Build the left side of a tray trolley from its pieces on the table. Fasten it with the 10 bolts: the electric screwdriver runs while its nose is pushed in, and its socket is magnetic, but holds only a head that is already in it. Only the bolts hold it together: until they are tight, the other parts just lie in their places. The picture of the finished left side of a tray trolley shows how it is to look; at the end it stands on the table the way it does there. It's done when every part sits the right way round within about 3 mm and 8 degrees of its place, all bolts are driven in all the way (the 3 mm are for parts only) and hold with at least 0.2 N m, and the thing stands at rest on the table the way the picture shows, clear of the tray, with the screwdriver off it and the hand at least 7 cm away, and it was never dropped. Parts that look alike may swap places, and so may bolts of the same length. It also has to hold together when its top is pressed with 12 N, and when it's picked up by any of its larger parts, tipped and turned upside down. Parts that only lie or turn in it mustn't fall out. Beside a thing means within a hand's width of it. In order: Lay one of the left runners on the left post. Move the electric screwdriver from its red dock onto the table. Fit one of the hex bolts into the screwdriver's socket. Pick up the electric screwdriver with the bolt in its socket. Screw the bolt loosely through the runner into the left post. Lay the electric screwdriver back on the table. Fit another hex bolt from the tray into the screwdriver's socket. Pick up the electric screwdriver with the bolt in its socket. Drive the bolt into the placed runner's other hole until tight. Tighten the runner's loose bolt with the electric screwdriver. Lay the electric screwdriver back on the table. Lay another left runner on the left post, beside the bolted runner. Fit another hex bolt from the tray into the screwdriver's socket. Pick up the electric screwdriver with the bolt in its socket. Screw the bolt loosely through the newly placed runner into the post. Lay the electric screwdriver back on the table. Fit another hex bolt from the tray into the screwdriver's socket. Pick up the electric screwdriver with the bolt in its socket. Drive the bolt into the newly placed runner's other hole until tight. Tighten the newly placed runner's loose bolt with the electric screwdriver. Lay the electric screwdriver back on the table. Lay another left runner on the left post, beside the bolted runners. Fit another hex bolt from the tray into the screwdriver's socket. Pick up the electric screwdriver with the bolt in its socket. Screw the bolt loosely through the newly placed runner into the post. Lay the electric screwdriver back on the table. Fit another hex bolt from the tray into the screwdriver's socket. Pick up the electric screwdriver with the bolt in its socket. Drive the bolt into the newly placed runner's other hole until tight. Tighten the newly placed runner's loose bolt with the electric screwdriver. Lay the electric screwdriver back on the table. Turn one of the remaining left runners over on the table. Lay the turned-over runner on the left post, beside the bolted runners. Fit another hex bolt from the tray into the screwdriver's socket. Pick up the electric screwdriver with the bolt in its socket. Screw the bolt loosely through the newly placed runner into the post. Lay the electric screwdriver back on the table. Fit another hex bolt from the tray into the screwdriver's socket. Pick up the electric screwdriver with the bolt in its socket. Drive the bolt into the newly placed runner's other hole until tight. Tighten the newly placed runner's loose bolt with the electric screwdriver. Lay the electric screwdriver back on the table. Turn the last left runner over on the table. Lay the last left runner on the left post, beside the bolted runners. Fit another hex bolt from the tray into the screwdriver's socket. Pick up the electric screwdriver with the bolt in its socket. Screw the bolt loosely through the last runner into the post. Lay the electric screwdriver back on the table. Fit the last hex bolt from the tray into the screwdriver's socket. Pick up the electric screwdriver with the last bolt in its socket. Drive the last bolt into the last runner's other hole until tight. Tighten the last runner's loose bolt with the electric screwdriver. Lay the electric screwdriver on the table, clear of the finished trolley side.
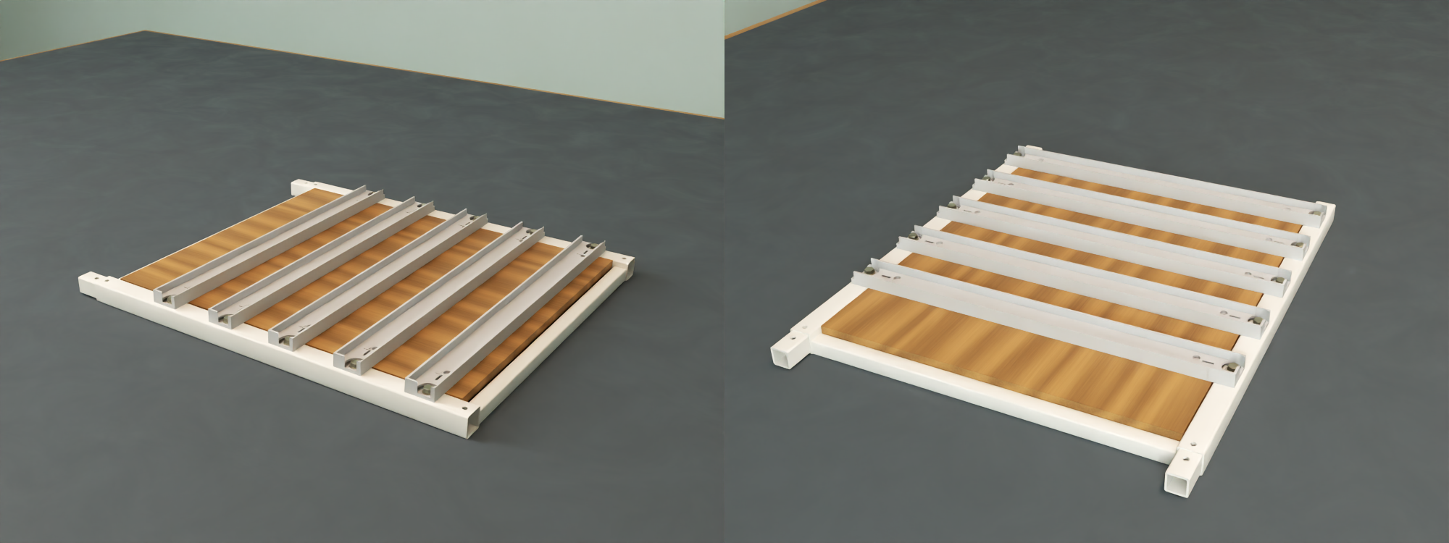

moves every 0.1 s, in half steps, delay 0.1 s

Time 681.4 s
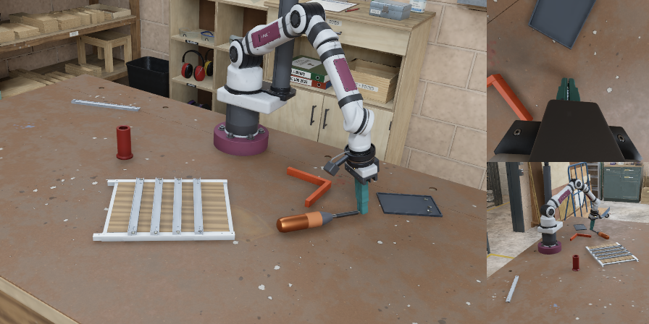C527 R583666519522597510538501407002

R501498493
R503498491500502500500
R503500491499504501500
R501500493
R503500491500504500500
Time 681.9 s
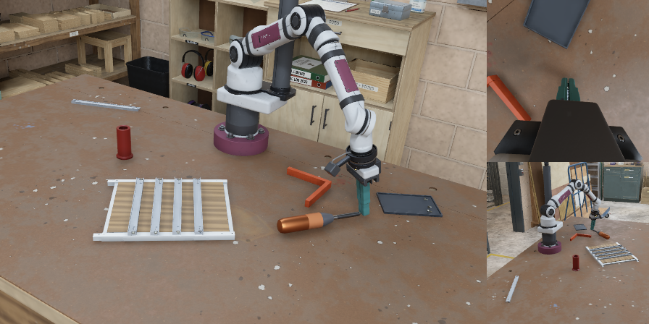C527 R584666517522597509535501406002

R501500490
R501498493500502500500
R503498491497504500500
R503500491
R503500491500502500500
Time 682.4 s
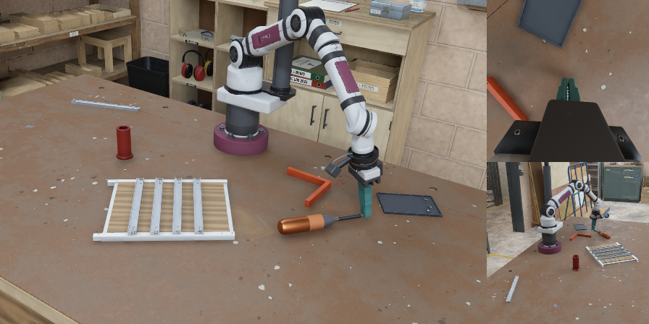C527 R584666515522597508533500405002

R501498493500504500500
R501500493500504500500
R503500491
R503500491500502500500
R501500493500504500500
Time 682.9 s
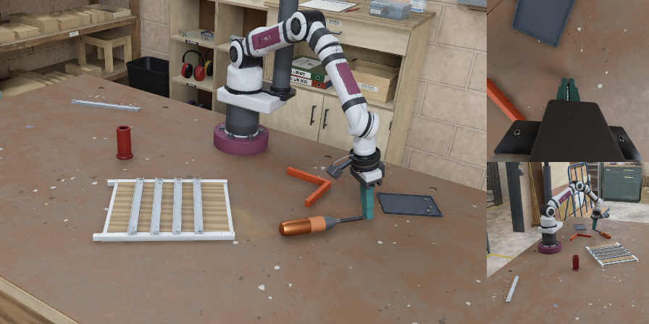C527 R585666513523597508530501405002

R501498490500504500500
hold
R498500496
hold
hold
